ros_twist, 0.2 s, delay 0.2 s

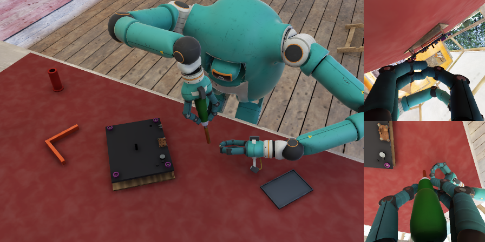R 490 54 236, -6 23 -97, -78 60 18, 19, tips 0 -18 145, 12 19 146, -12 16 146. L 455 108 82, 25 -95 -21, 81 9 58, 0, tips 0 4 128, 12 -3 129, -12 -3 130. Base. Camera 1152 301 918, -64 -31 -70, -44 90 1

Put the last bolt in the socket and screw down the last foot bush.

right_twist: {linear: {x: 0.001, y: -0.002, z: 0.000}, angular: {x: 0.00, y: 0.00, z: 0.00}}
right_gripper: {position: 0.004}
right_thumb: {thumb_x: 0.000, thumb_y: 0.000, thumb_z: 0.000}
right_index: {index_x: 0.000, index_y: 0.000, index_z: 0.000}
right_middle: {middle_x: 0.000, middle_y: 0.000, middle_z: 0.000}
left_twist: {linear: {x: 0.046, y: -0.063, z: 0.019}, angular: {x: -0.20, y: -0.56, z: -0.03}}
left_gripper: {position: 0.000}
left_thumb: {thumb_x: 0.000, thumb_y: 0.000, thumb_z: 0.000}
left_index: {index_x: 0.000, index_y: 0.000, index_z: 0.000}
left_middle: {middle_x: 0.000, middle_y: 0.000, middle_z: 0.000}
cmd_vel: {linear: {x: 0.000, y: 0.000}, angular: {z: 0.00}}
